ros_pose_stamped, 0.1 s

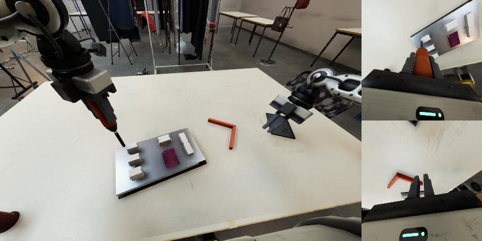R 377 -403 80, -11 45 -89, -94 -35 -6, 11. L 376 153 228, 0 0 -100, -48 -87 0, 34. Base. Head -8 46. Camera 120 -12 448, 69 -10 -72, -15 -99 0
right_pose: {position: {x: 0.3774, y: -0.4030, z: 0.0804}, orientation: {x: -0.802, y: 0.549, z: 0.178, w: 0.157}}
right_gripper: {position: 0.0112}
left_pose: {position: {x: 0.3760, y: 0.1533, z: 0.2279}, orientation: {x: -0.968, y: 0.250, z: -0.002, w: 0.001}}
left_gripper: {position: 0.0344}
base: {forward: 0.0000, left: 0.0000, turn_left: 0.000}
head: {pan: -0.146, tilt: 0.804}

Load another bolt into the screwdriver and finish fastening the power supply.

right_pose: {position: {x: 0.3848, y: -0.4254, z: 0.0769}, orientation: {x: -0.724, y: 0.661, z: 0.165, w: 0.108}}
left_pose: {position: {x: 0.3759, y: 0.1532, z: 0.2289}, orientation: {x: -0.968, y: 0.250, z: -0.002, w: 0.001}}
left_gripper: {position: 0.0000}
